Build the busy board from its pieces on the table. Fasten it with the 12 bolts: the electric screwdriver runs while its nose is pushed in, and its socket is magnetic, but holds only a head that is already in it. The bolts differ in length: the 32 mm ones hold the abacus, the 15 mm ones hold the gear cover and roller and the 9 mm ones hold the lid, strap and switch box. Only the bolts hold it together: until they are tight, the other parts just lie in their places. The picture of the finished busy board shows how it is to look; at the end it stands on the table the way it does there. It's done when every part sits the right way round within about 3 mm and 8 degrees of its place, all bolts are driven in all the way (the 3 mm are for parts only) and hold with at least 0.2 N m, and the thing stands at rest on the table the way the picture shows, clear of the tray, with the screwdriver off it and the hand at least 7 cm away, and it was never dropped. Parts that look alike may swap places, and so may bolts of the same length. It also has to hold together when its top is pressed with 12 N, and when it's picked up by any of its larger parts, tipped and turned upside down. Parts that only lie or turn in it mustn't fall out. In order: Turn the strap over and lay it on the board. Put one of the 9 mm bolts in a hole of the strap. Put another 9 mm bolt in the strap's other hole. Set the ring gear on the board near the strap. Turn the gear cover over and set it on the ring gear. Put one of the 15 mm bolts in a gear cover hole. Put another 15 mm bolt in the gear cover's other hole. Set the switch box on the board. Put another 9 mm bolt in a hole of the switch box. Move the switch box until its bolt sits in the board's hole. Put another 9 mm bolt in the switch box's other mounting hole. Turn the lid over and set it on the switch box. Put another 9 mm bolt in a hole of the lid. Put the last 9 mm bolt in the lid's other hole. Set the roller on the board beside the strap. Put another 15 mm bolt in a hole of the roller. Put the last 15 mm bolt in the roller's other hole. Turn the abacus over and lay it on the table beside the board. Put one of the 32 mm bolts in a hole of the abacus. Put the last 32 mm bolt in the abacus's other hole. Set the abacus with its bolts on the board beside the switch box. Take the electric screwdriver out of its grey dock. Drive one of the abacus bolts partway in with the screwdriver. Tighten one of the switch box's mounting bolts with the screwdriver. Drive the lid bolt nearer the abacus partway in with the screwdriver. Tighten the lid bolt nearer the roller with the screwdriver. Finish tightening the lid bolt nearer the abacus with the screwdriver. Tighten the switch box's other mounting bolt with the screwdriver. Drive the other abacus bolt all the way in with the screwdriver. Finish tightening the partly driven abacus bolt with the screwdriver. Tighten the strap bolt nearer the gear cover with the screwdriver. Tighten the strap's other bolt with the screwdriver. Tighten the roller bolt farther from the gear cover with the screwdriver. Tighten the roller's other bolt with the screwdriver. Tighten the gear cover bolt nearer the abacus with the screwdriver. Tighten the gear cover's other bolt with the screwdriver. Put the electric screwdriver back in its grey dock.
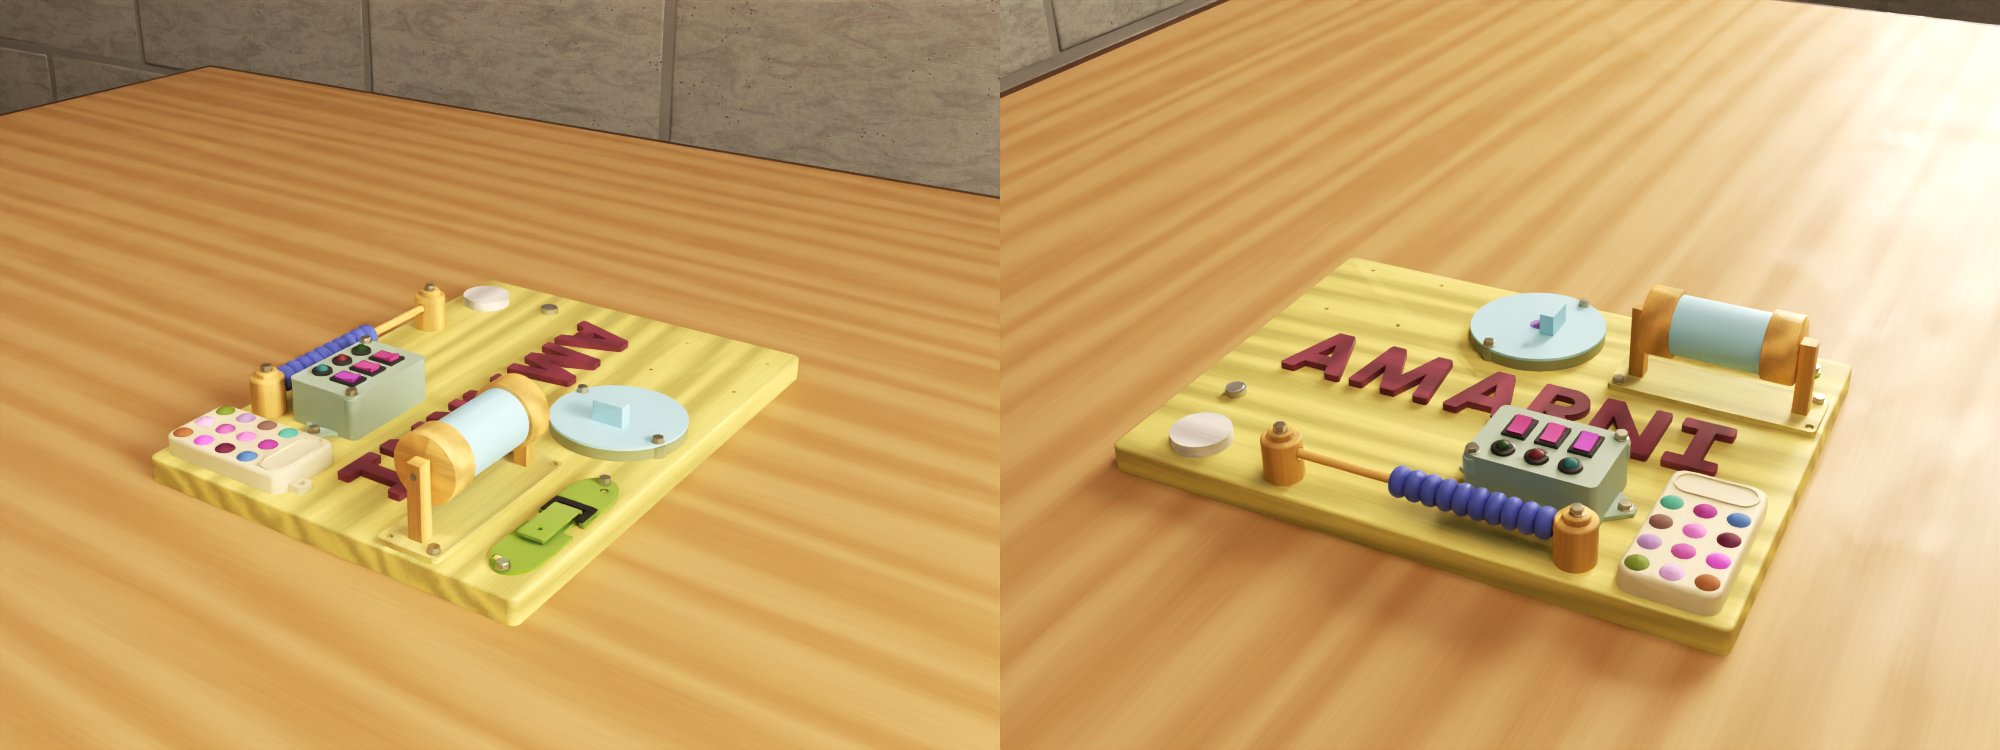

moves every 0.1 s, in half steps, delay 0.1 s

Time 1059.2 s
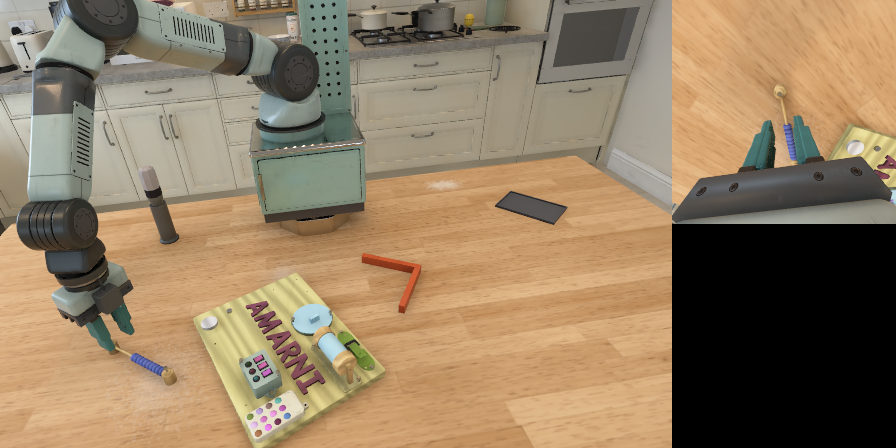C533 R397629374500600500548500588028e405511429

R504528503
R503530501
R503528501
R502530499
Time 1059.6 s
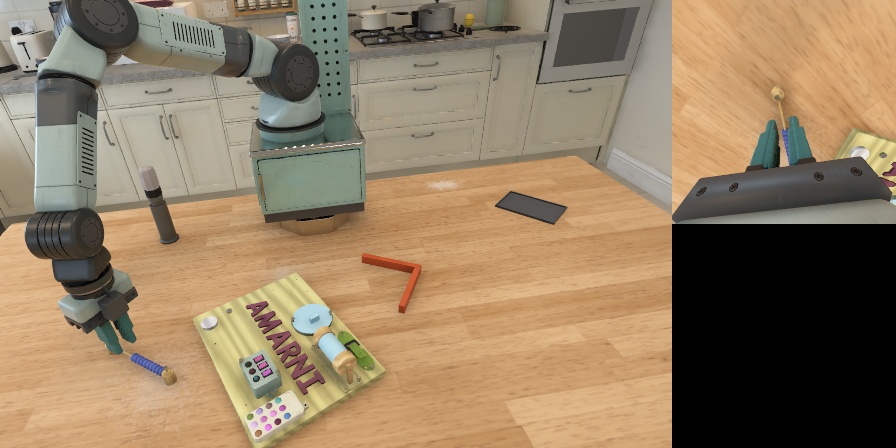C533 R397634374500600500548500588017e404515428

R500526500
R500518500
R501510502
hold
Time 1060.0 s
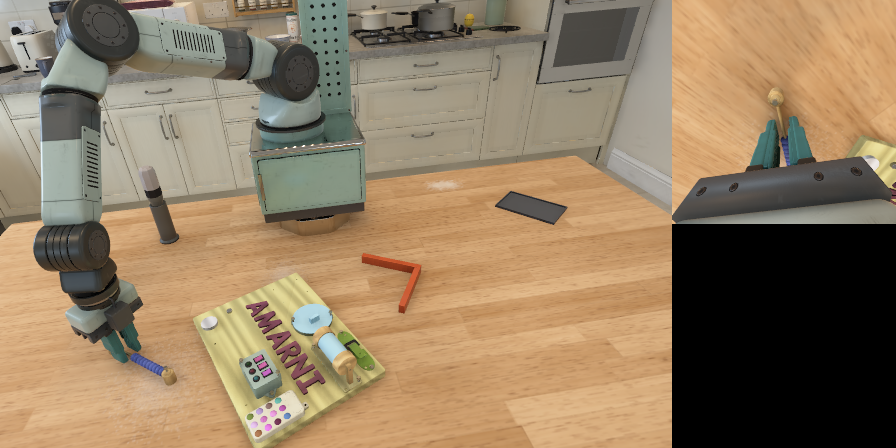C533 R398639374500600500548500588017e404518426

R500500500
R500500500498500501483
hold
hold
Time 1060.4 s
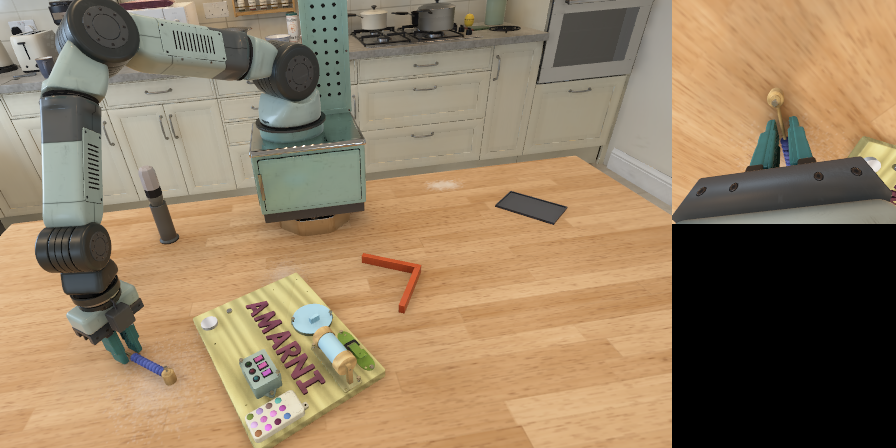C533 R398639374500600500548501588009e404517426

hold
hold
hold
hold
hold
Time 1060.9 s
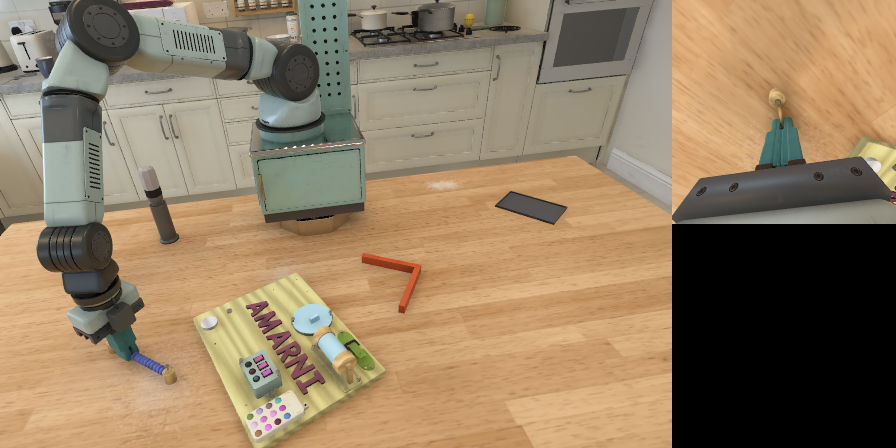C533 R398639374500600499548501588003e405517426

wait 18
R500492500
R498480501
R512470498500504500500
R534464496502510499500
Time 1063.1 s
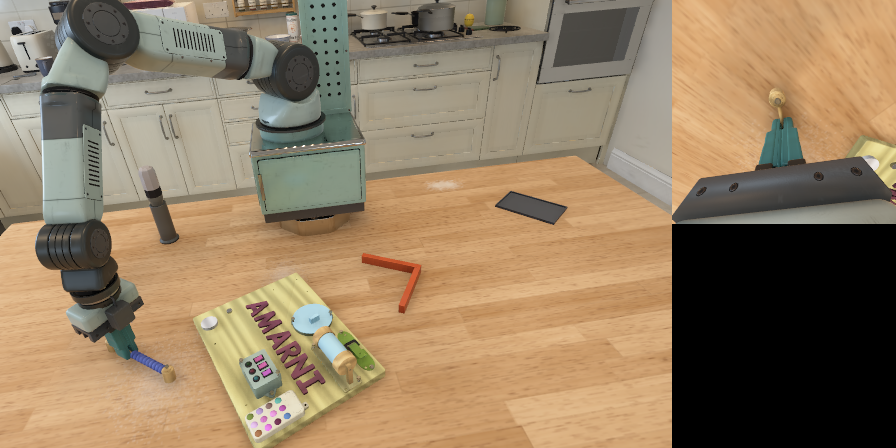C533 R397636374499600499548501588003e405515427

R562466490502520499500
R579476488500526500500
R590482487500530500500
R595482487500532500500
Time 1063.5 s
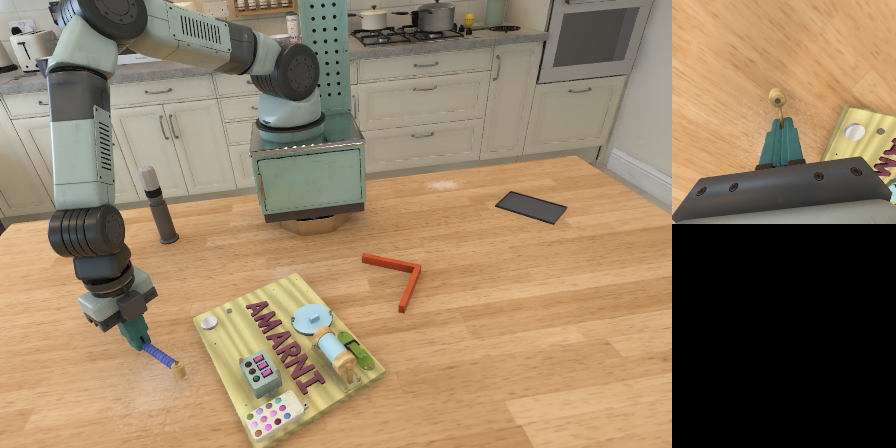C533 R411630372499600500561501579003e415507422

R593484488502532499500
R592488490502530499500
R585494494501528502500
R579496495500524500500
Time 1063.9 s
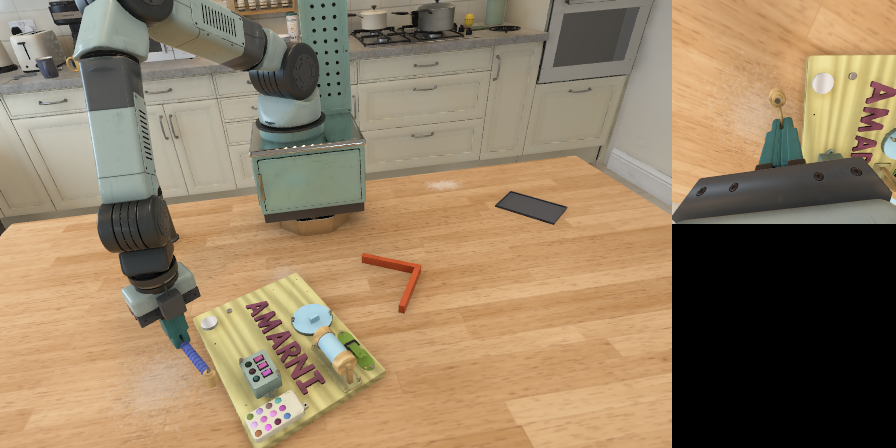C533 R430627370499600500577500564003e429501416

R561498495500518500500
R541500497500512500500
R523502497500506500500
R508500498
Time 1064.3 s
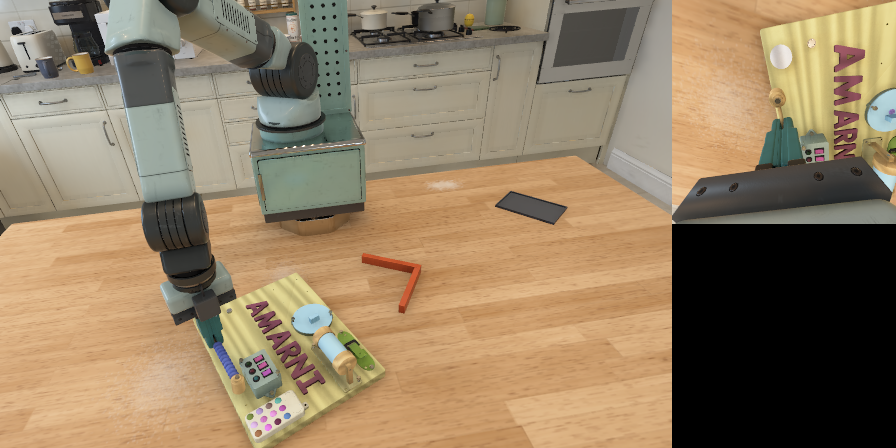C533 R441627369499600500584501554003e437500413

hold
hold
hold
hold
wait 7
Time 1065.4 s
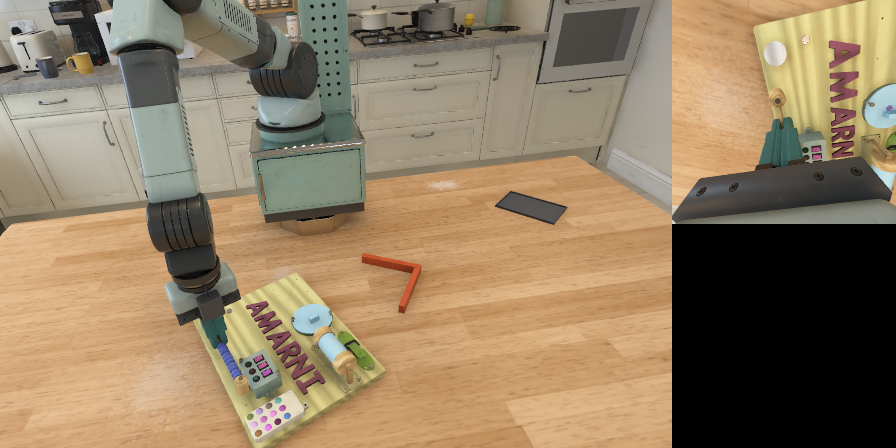C533 R442627369499600500584501554003e437500413

hold
hold
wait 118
R500502500
R499506498501500497500
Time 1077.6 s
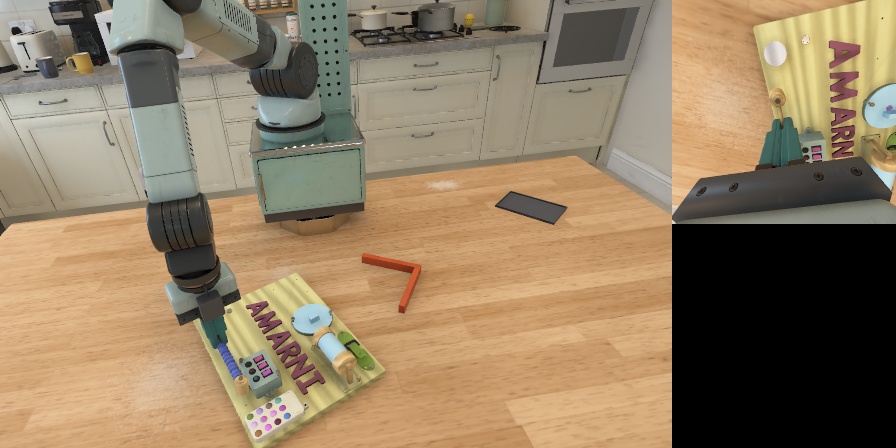C533 R442627369499600500584501554003e437500413

R501510497503500494500
R501514497504500491500
R499516498504500491500
R499514498503500494500
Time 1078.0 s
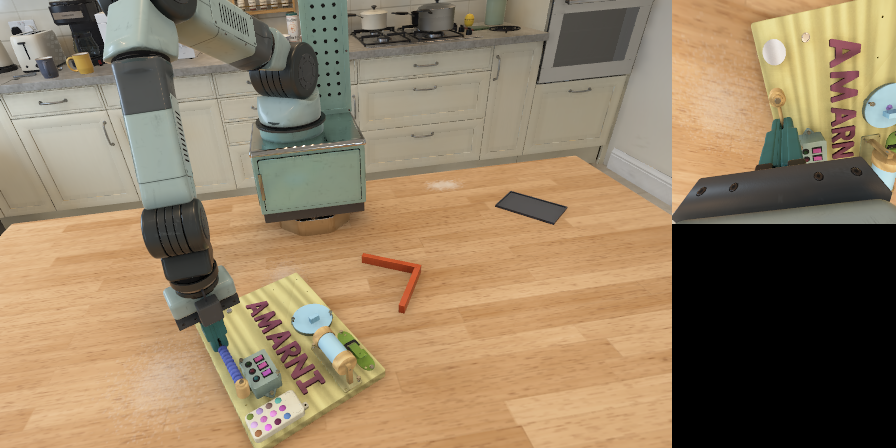C533 R442630368504600502584496554003e432504413

R500510500504500495500
R502506499503500496500
hold
hold
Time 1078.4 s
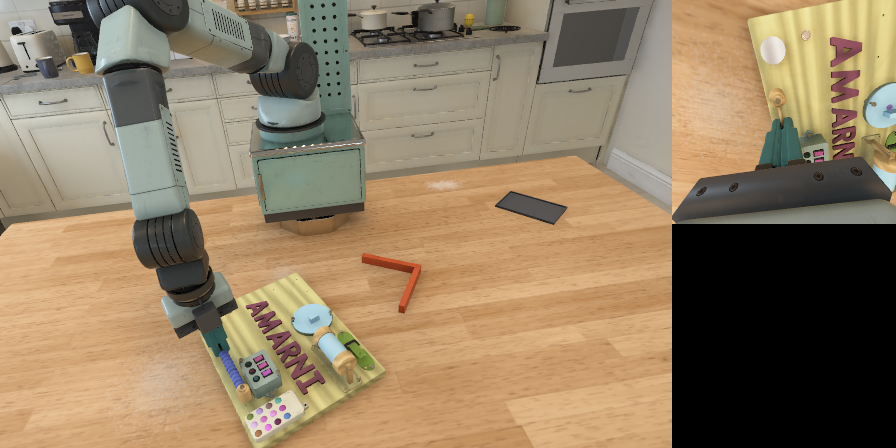C533 R442632368507600505584492554003e430507412

hold
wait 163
R500502500
R500508500
R500512500
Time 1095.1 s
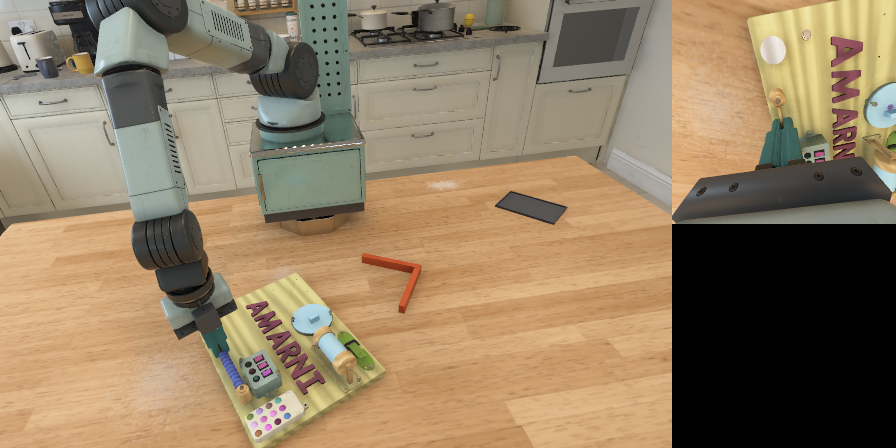C533 R442632368507600505584492554003e430507412

R499514498
R501512497
R501510497e493510499
R500506496
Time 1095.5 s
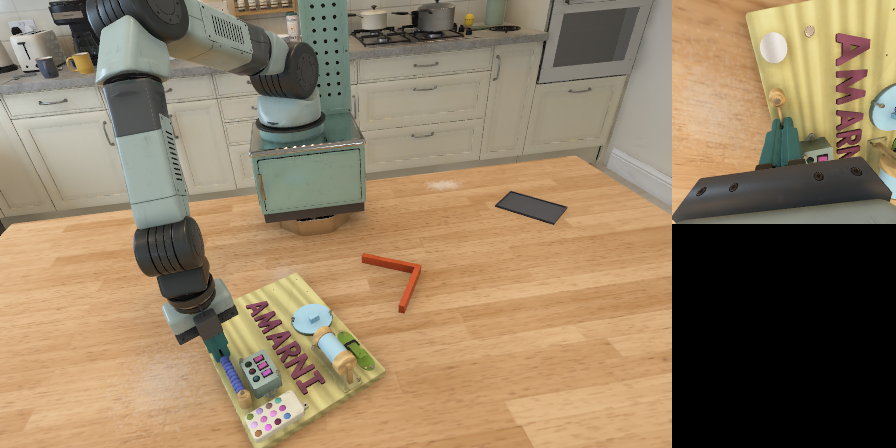C533 R442635368507600505584492554003e430509411

hold
hold
R503498501
R503498505
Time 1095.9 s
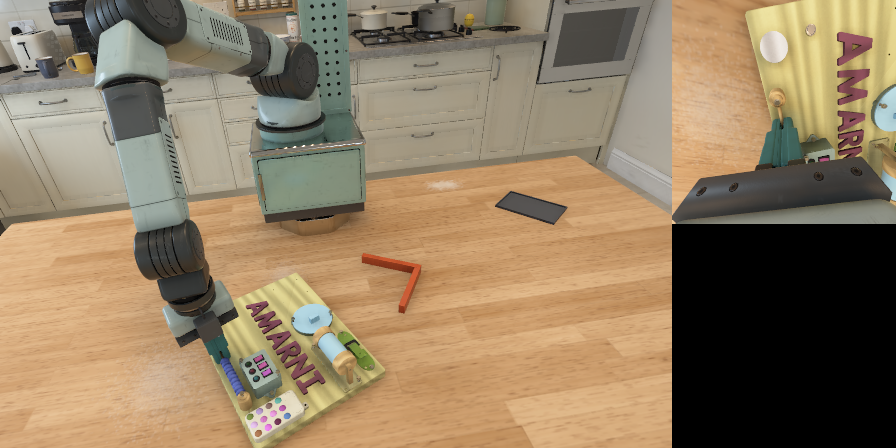C533 R442635368507600505584491554003e429510411

R503500505
hold
R497500499
R495500494
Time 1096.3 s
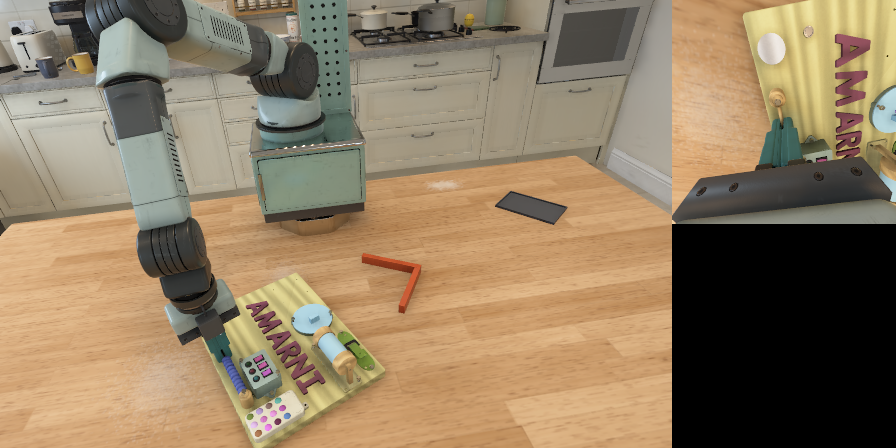C533 R442635368507600505584492554003e429509411

hold
R499500498
R503500501
R506500503
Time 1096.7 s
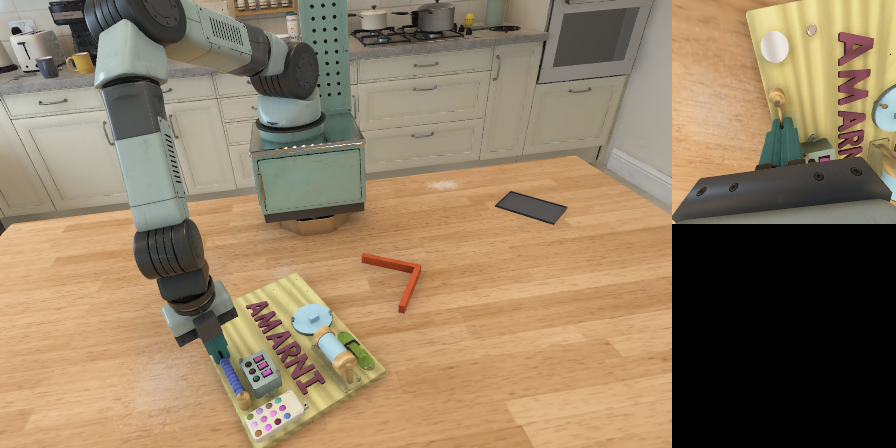C533 R442635368507600505584492554003e429510411

hold
hold
R498500501
R494498501
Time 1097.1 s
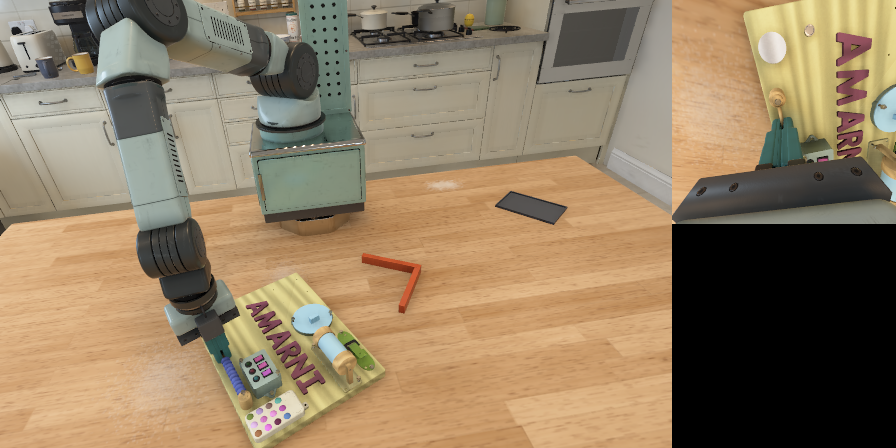C533 R442635368507600505584492553003e429510411

hold
hold
R502500499
R507500496
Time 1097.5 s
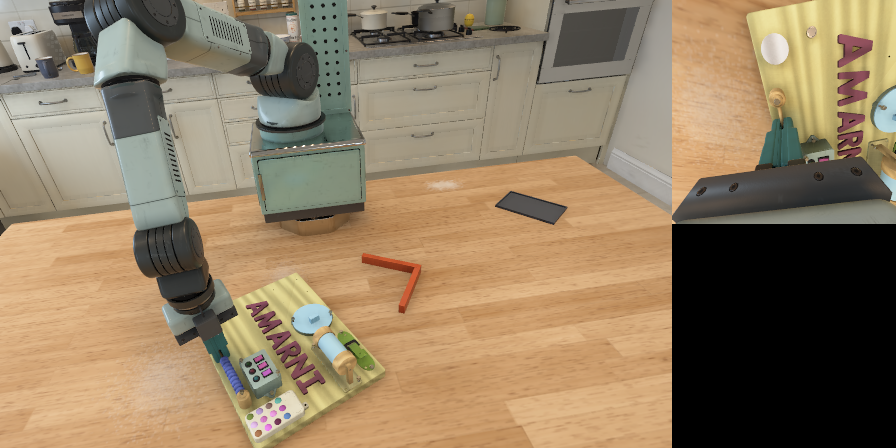C533 R441635368507600505584491554003e429510412

hold
hold
hold
hold
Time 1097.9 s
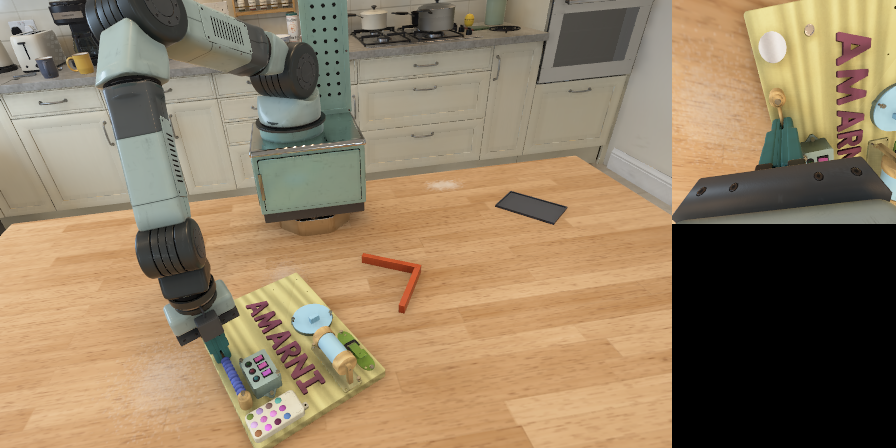C533 R442635368507600505584492553003e429510411

hold
hold
hold
hold
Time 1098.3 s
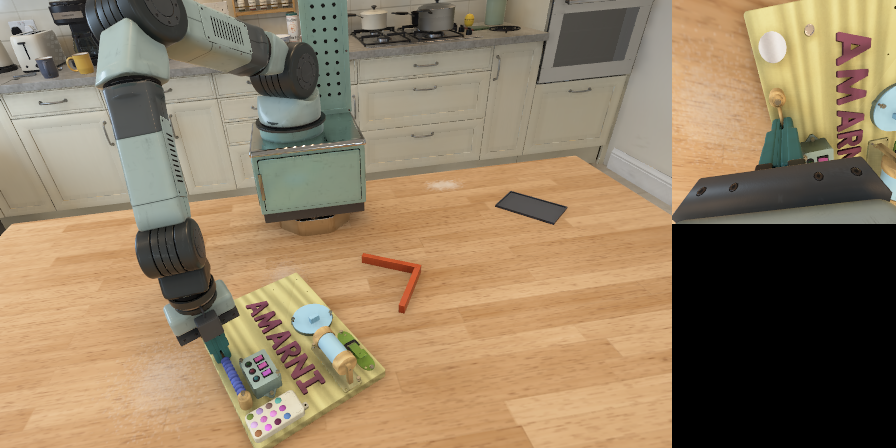C533 R442635368507600505584492553003e429510411

R502500499
R499502503
R497502504
hold
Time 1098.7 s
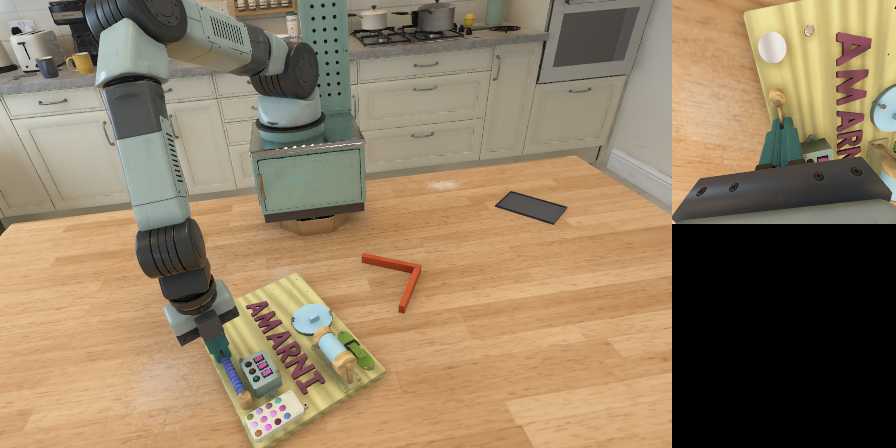C533 R442635368507600505584492554003e429510411

R499500498
R503500496
R503500494
hold
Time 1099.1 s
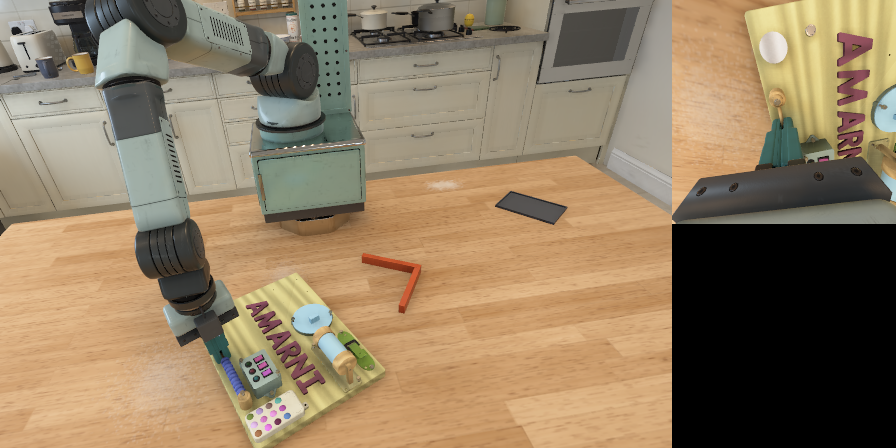C533 R442635368507600505584492554003e429510411

R502500499
R504500503
R502500504
hold
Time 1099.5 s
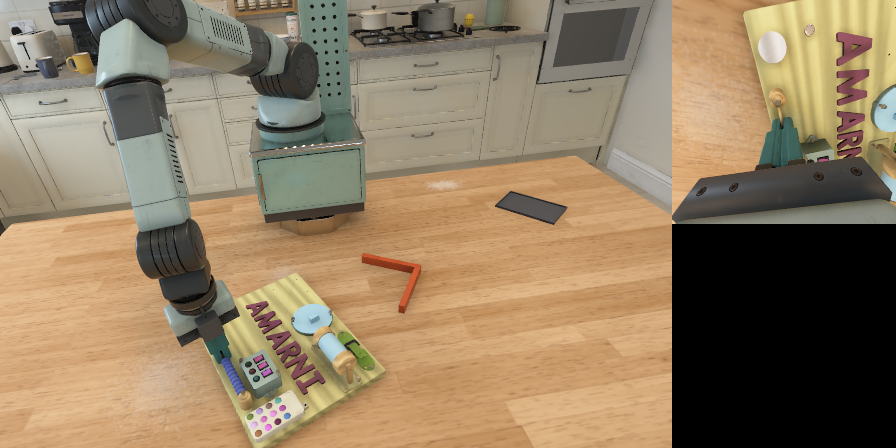C533 R442635368507600505584492553003e430510411

hold
R497498499
R496498497
hold
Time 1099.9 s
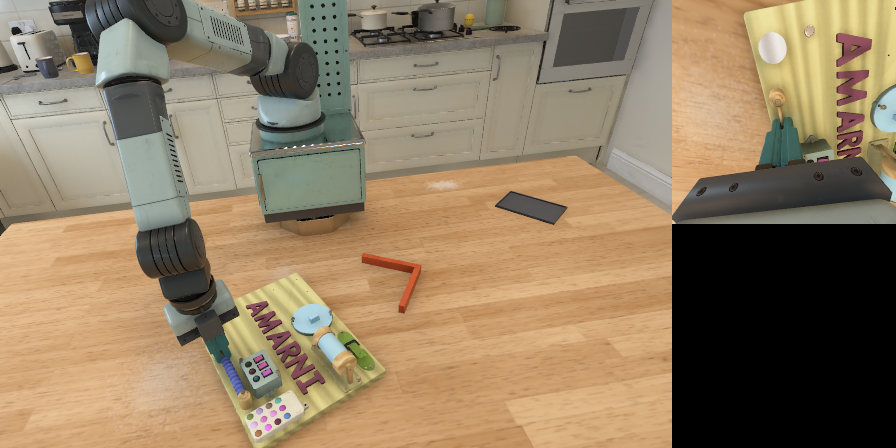C533 R442635368507600505584492554003e429510411

hold
R501500502
R503502501
hold
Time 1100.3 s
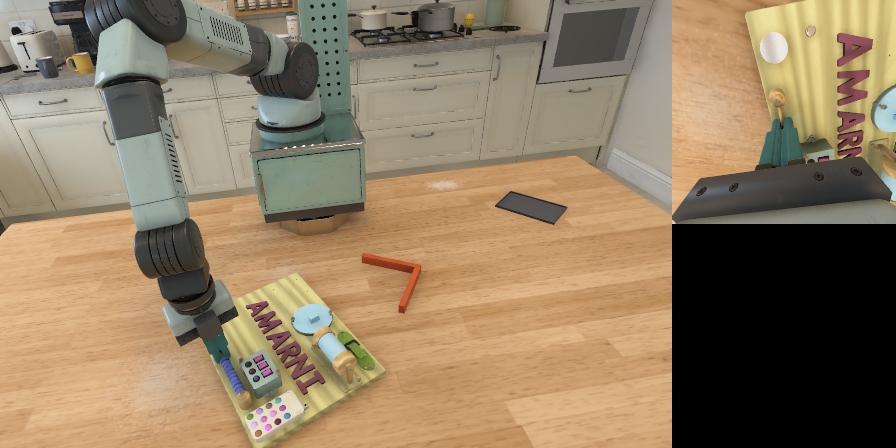C533 R442635368507600505584492554003e429510411

R500504500
R500504500
hold
hold
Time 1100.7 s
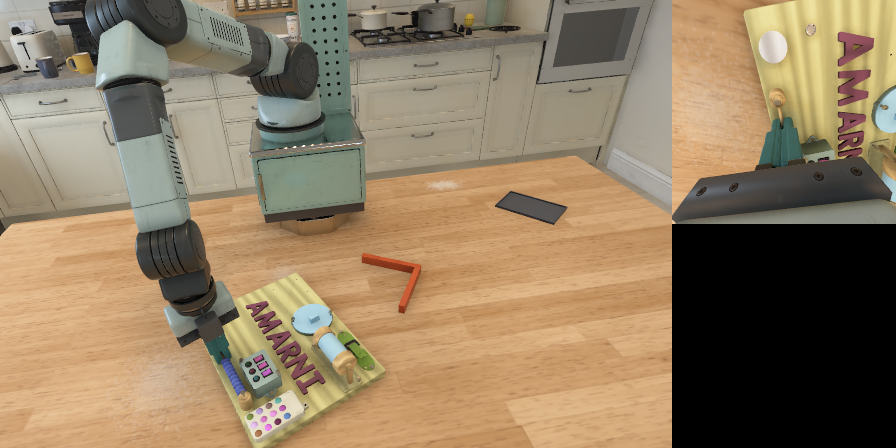C533 R442636368507600505584492554003e429510411

hold
hold
hold
hold
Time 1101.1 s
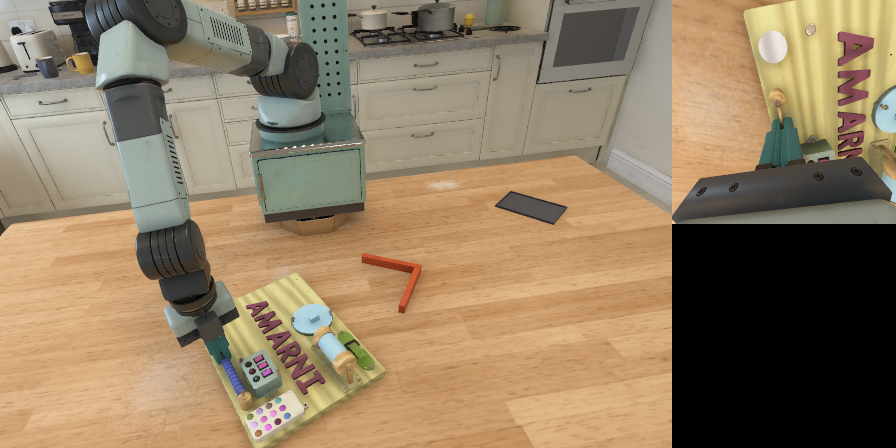C533 R442636368507600505584492554003e429510411

R500502500500500500514
R500502500500500500507
hold
hold
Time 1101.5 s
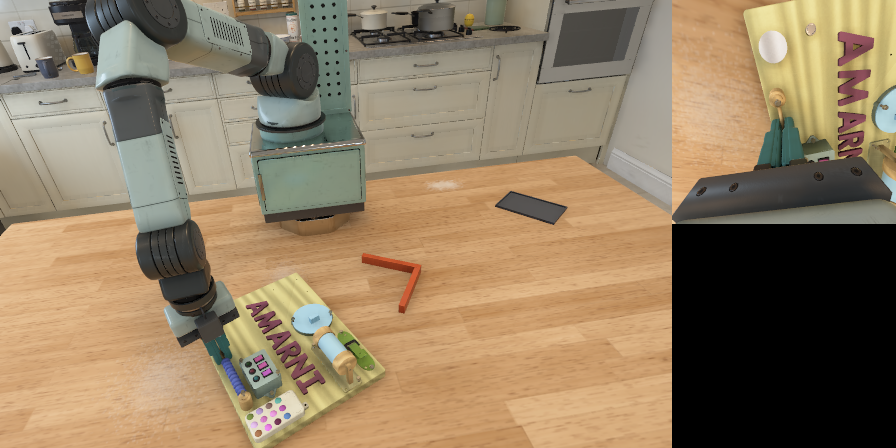C533 R442636368507600505584492554010e429510411

hold
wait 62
R500496500
R500482500
R496466502
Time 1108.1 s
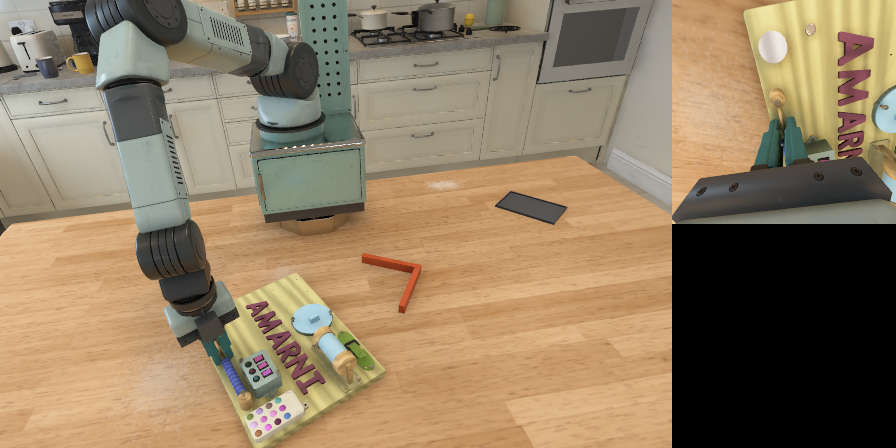C533 R442635368507600505584492554010e429509411

R488452515500504500500
R473448534500512500500
R450452551498520501500
R433458567499524503500
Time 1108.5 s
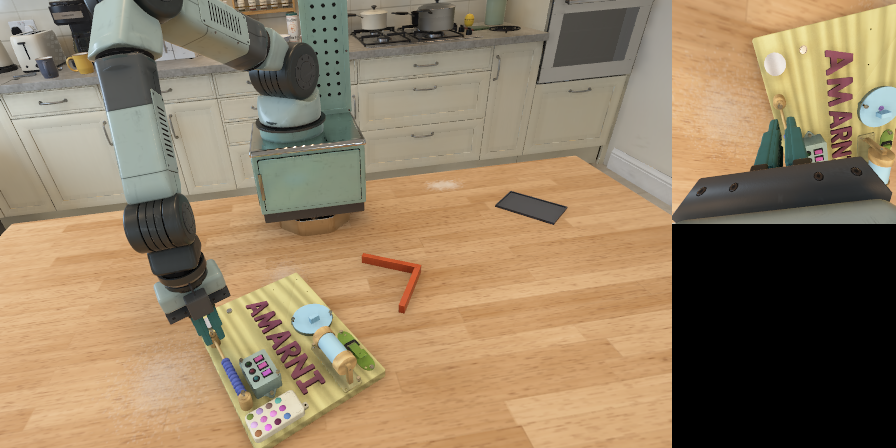C533 R436625374507600503588492547010e427499419

R432466574501526502500
R434468577501530502504
R430466577501532502500
R425464577501532502513
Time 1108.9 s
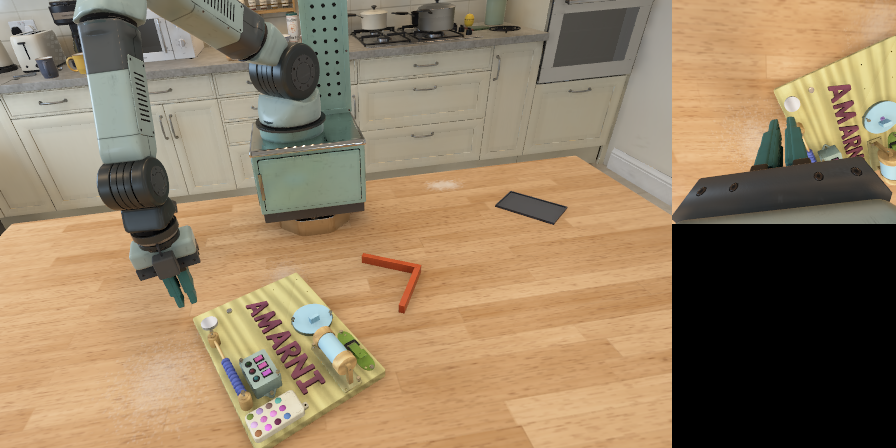C533 R422617390506600502596494528014e422489431

R425466577501532502500
R427466576501534502509
R427466576501536502500
R428466574501536502510
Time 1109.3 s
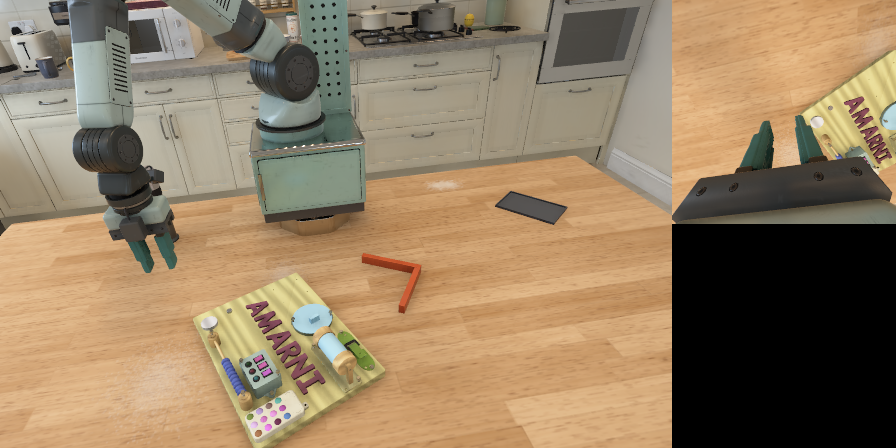C533 R407610406505600501600495504032e418481445

R428466574501534502500
R426462575499536503511
R434462577501536502500
R444466579501536502506e500476561
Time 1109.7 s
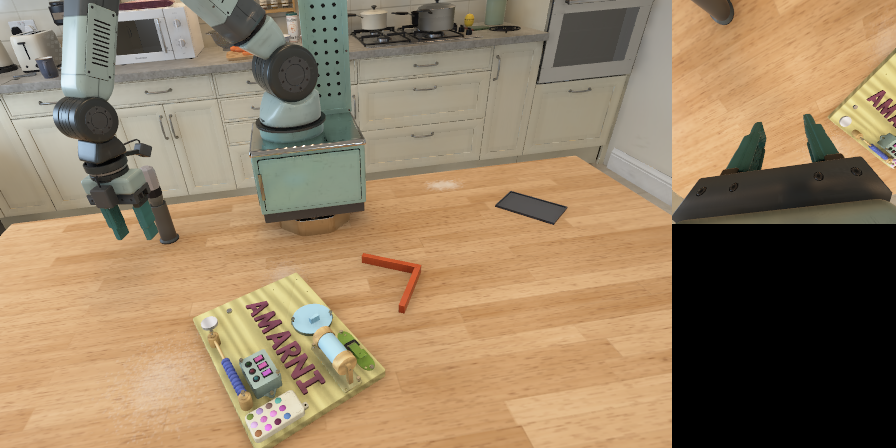C533 R392603421504600499598496478054e416476458

R452466586501536502500
R463466589501536502500
R471462596502534504500
R479460603502536504500
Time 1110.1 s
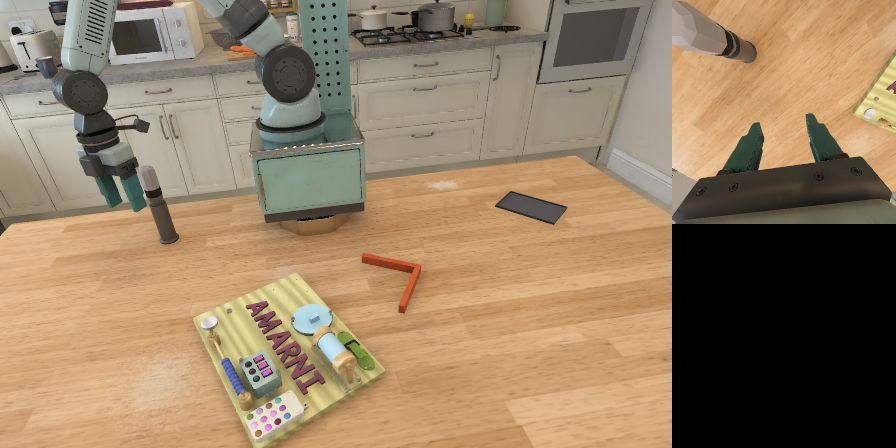C533 R384595440502600499589498454060e419470470

R488460606501538502500
R494466600501536502500
R496472592503534501500
R501480576503528501500
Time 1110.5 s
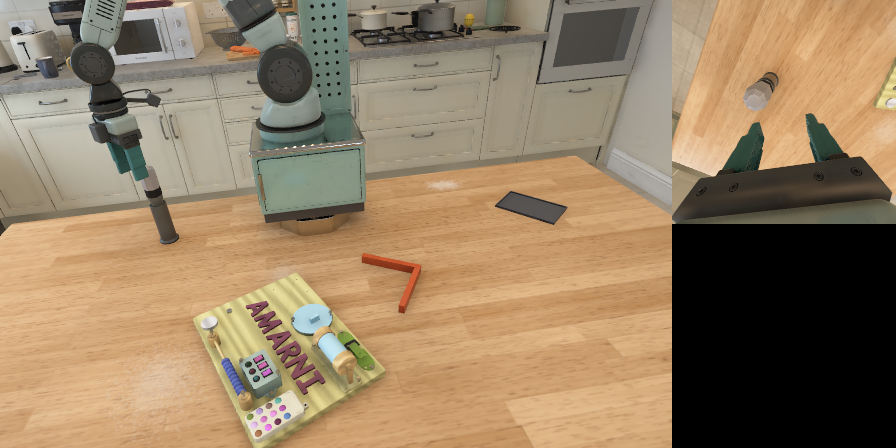C533 R382588460500600500574500433060e427464480

R501488558501522502500
R502496538500514500500
R501500520
R501500506
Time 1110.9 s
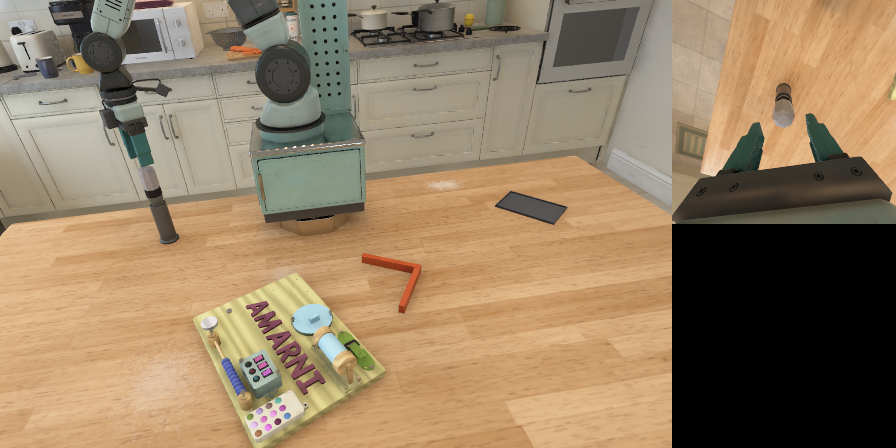C533 R383587469500600500566500425060e430463483

hold
hold
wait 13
R500502500501498502503
R500504500501494502500
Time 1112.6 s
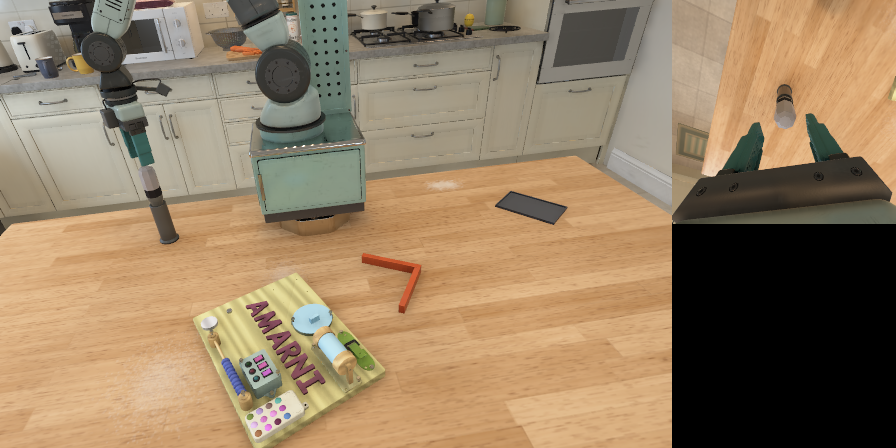C533 R383587469500600500566500425060e430463483

R499506498500488500496
R499510498500480500500
R499512498500474500493
R501514497500472500500
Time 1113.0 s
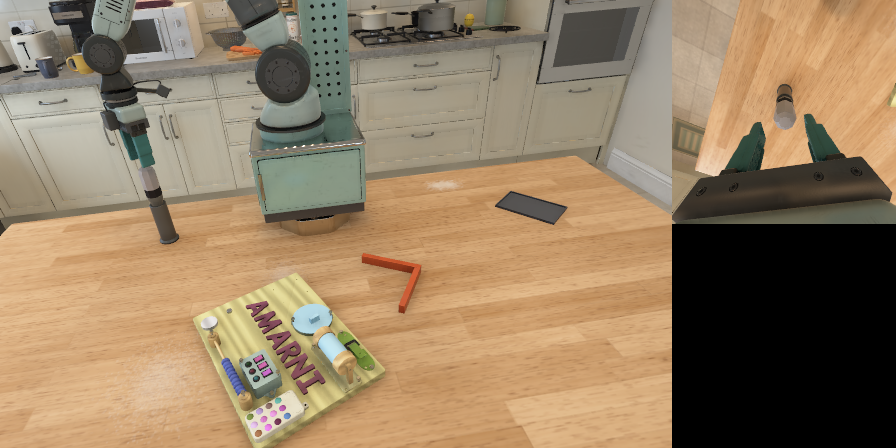C533 R383588469499600500574501433052e428464483

R500520496500474500500
R500530496500480500500
R501538497500488500500
R501544497e462522497
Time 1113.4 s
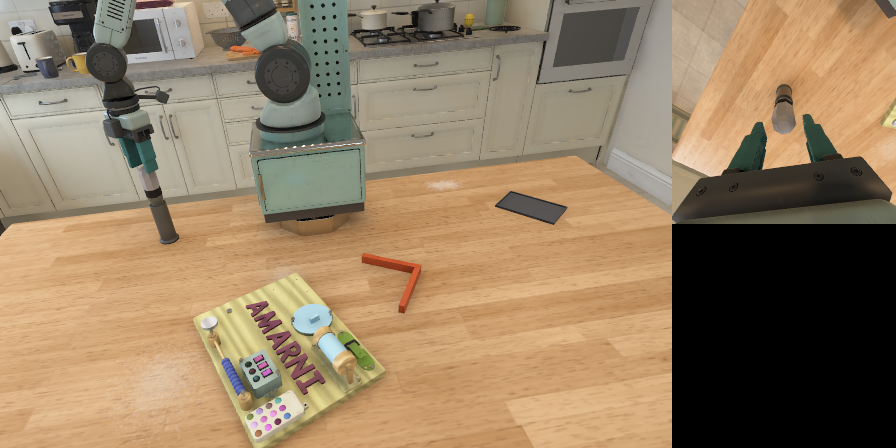C533 R382593468499600500584501446052e423466483

R501546497500500500503
R501548497
R500544500
R498536501
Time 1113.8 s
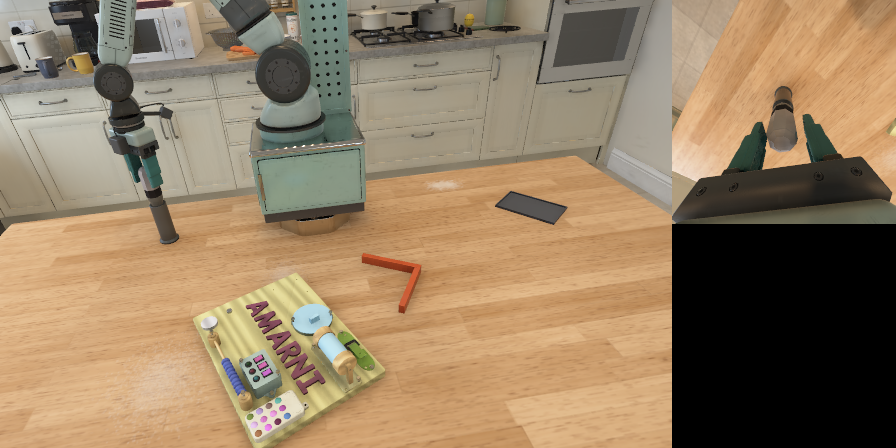C533 R383603468500600500585500447055e415471481

R498524501500500500495
hold
hold
R500500500500500500506
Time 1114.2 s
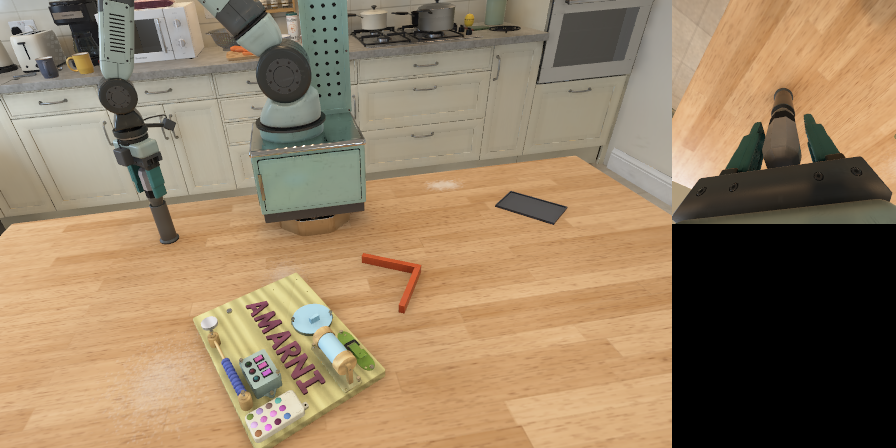C533 R383607468500600500585500447050e412473480

R500500500500500500460
R500500500500500500460
R500500500500500500460
R500500500500500500460
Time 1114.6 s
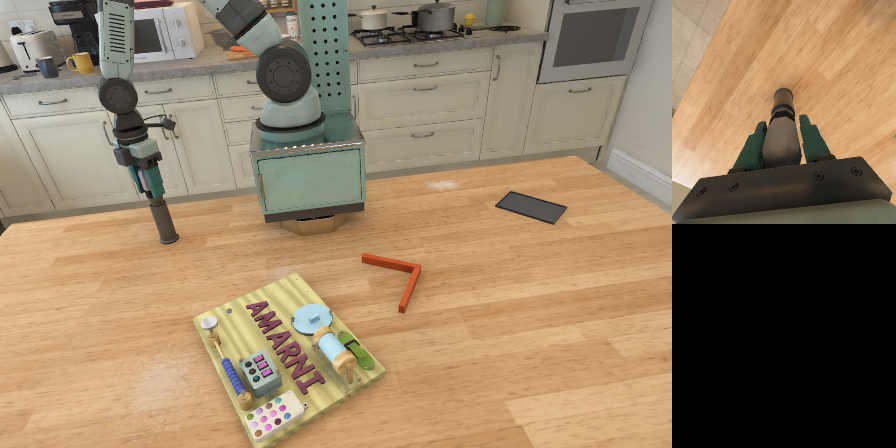C533 R382607468500600500585500447039e412473480

R500500500500500500490
R500500500500500500490
R500500500500500500490
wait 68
R500500500500500500514
R500500500500500500507
hold
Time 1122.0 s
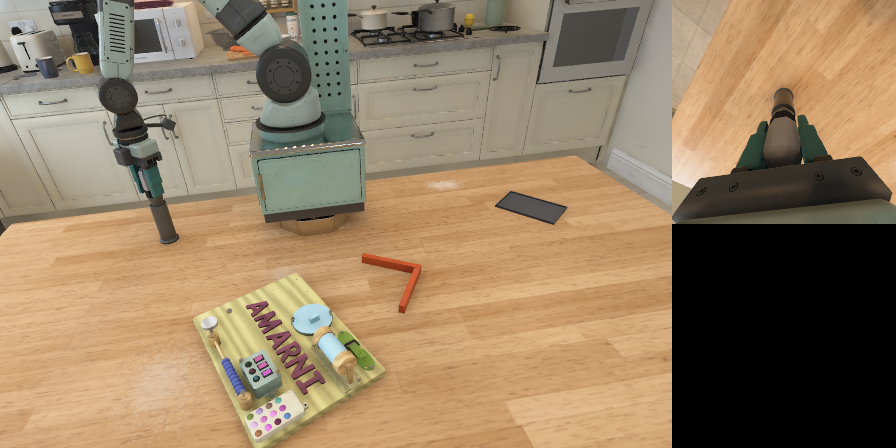C533 R382607468500600500585500447046e412473480

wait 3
R501498502
hold
R499498503
hold
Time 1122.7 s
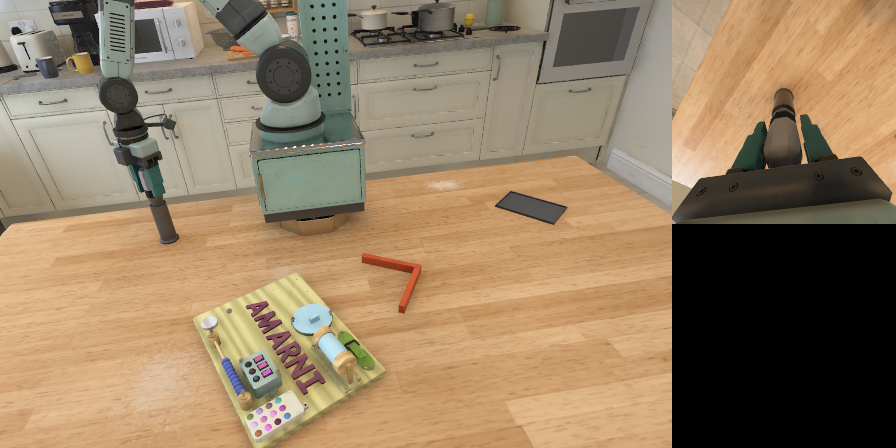C533 R383607468500600500585500447046e413473480

hold
R500502500
hold
hold
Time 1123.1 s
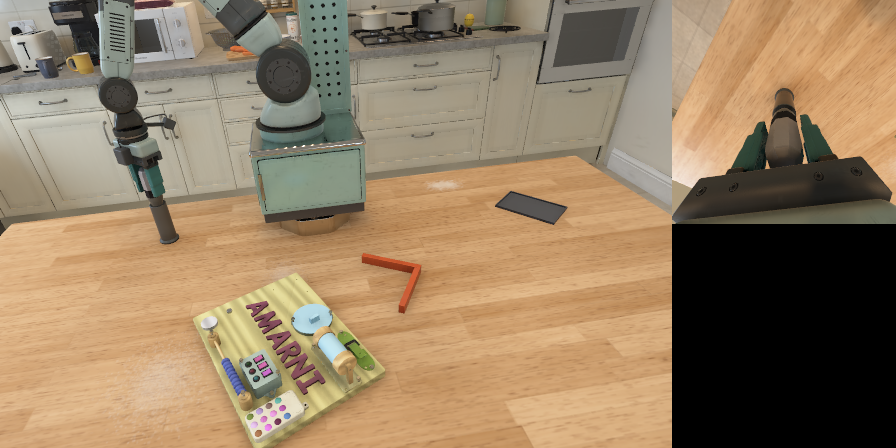C533 R382607468500600500585500447046e412473480

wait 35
R501500502
R503500501
R503500501
R503500501
hold
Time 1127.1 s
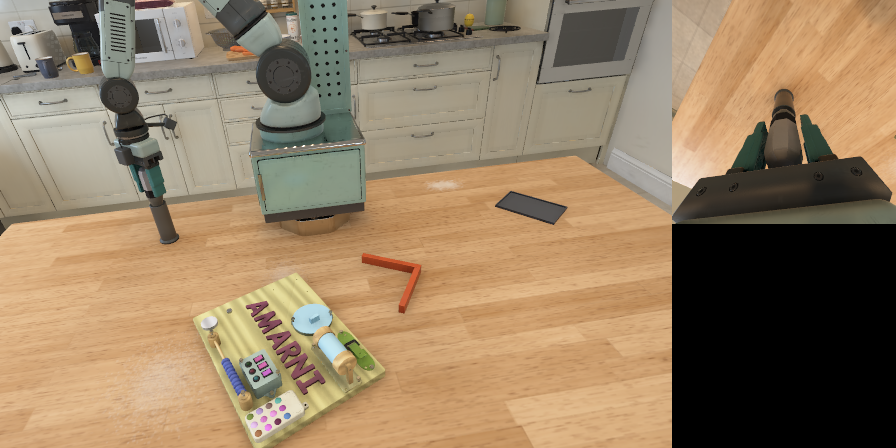C533 R383607469500600500585500447046e413473481

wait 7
R500500500500500500460
R500500500500500500460
R500500500500500500460
R500500500500500500466
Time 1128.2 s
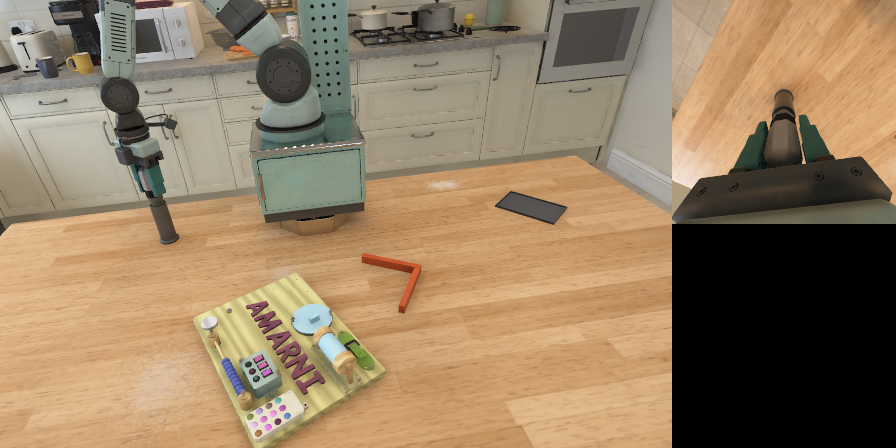C533 R383607469500600500585500447034e413473481

hold
hold
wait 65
R503490501
R501476502
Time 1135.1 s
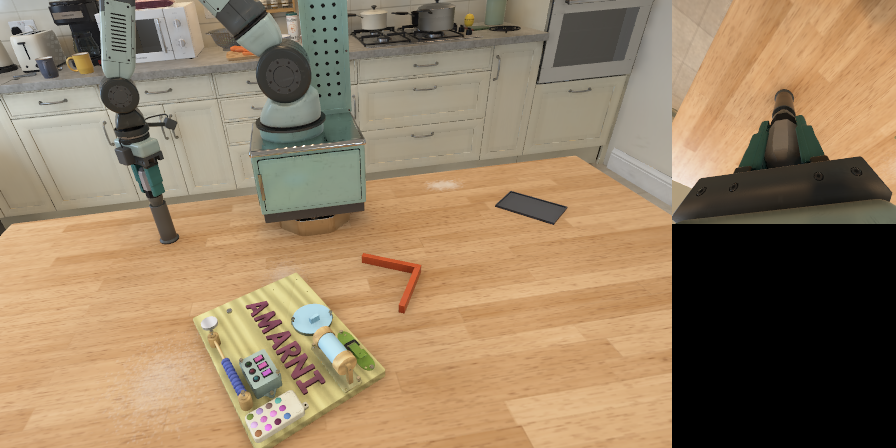C533 R383607469499600500585501447034e413473481

R501452502
R500426500
R502408499
R502400499
